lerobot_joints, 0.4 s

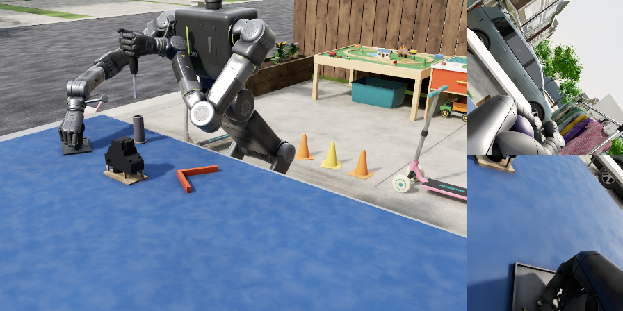R joints 43 49 -54 95 59 -50 0, 509 -217 758, 1 0 -100, 80 60 1, 0, tips 18 40 106, 19 53 107, 7 44 68, -10 41 60, -21 40 54. L joints 39 -8 -75 128 -51 -84 134, 346 -159 1151, 56 -82 14, -80 -58 -14, 0, tips 37 -64 103, 19 -34 72, 6 -33 71, -9 -30 67, -22 -31 61. Torso joints 271. Base. Camera 1397 1328 1423, -69 -62 -38, -66 75 0
{"right_j1.pos": 42.8, "right_j2.pos": 48.5, "right_j3.pos": -54.1, "right_j4.pos": 95.0, "right_j5.pos": 58.6, "right_j6.pos": -49.9, "right_j7.pos": 0.1, "right_grip.pos": 0, "right_thumb_x.pos": 17.8, "right_thumb_y.pos": 40.0, "right_thumb_z.pos": 105.9, "right_index_x.pos": 19.1, "right_index_y.pos": 53.4, "right_index_z.pos": 107.0, "right_middle_x.pos": 6.7, "right_middle_y.pos": 44.2, "right_middle_z.pos": 67.9, "right_ring_x.pos": -9.8, "right_ring_y.pos": 40.9, "right_ring_z.pos": 60.4, "right_little_x.pos": -21.4, "right_little_y.pos": 40.3, "right_little_z.pos": 54.5, "left_j1.pos": 39.4, "left_j2.pos": -8.4, "left_j3.pos": -74.8, "left_j4.pos": 127.6, "left_j5.pos": -51.4, "left_j6.pos": -84.0, "left_j7.pos": 134.4, "left_grip.pos": 0, "left_thumb_x.pos": 37.1, "left_thumb_y.pos": -63.7, "left_thumb_z.pos": 102.6, "left_index_x.pos": 19.4, "left_index_y.pos": -34.1, "left_index_z.pos": 72.2, "left_middle_x.pos": 5.6, "left_middle_y.pos": -33.0, "left_middle_z.pos": 71.1, "left_ring_x.pos": -8.7, "left_ring_y.pos": -29.8, "left_ring_z.pos": 66.7, "left_little_x.pos": -21.8, "left_little_y.pos": -30.7, "left_little_z.pos": 61.5, "t1.pos": 270.6, "forward.pos": 0.0, "left.pos": 0.0, "turn_left.pos": 0.0}

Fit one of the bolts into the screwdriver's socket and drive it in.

{"right_j1.pos": 41.8, "right_j2.pos": 48.2, "right_j3.pos": -51.5, "right_j4.pos": 96.0, "right_j5.pos": 58.2, "right_j6.pos": -52.3, "right_j7.pos": -0.3, "right_grip.pos": 0, "right_thumb_x.pos": 18.5, "right_thumb_y.pos": 42.8, "right_thumb_z.pos": 104.3, "right_index_x.pos": 19.1, "right_index_y.pos": 51.4, "right_index_z.pos": 106.1, "right_middle_x.pos": 6.7, "right_middle_y.pos": 44.2, "right_middle_z.pos": 65.9, "right_ring_x.pos": -9.9, "right_ring_y.pos": 41.5, "right_ring_z.pos": 58.8, "right_little_x.pos": -21.3, "right_little_y.pos": 40.2, "right_little_z.pos": 53.6, "left_j1.pos": 39.4, "left_j2.pos": -8.4, "left_j3.pos": -74.7, "left_j4.pos": 127.7, "left_j5.pos": -51.1, "left_j6.pos": -84.1, "left_j7.pos": 134.0, "left_grip.pos": 0, "left_thumb_x.pos": 34.8, "left_thumb_y.pos": -65.6, "left_thumb_z.pos": 102.3, "left_index_x.pos": 20.7, "left_index_y.pos": -47.0, "left_index_z.pos": 57.2, "left_middle_x.pos": 4.6, "left_middle_y.pos": -44.0, "left_middle_z.pos": 61.0, "left_ring_x.pos": -9.7, "left_ring_y.pos": -40.8, "left_ring_z.pos": 51.7, "left_little_x.pos": -22.1, "left_little_y.pos": -40.7, "left_little_z.pos": 45.5, "t1.pos": 271.2, "forward.pos": 0.0, "left.pos": 0.1, "turn_left.pos": 0.0}
